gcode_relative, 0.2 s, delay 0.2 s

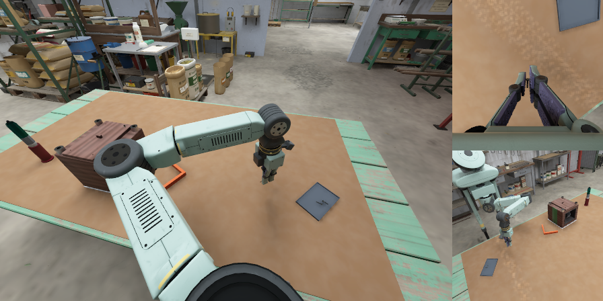R 641 -30 103, 7 -9 -99, -80 -60 0, 6. Base. Head 14 43. Camera 237 20 589, 71 17 -68, 24 -97 0

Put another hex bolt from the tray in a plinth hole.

G91 G1 X-0.6 Y37.1 Z16.1 A-1.5 B-2.9 C17.2 S5.3
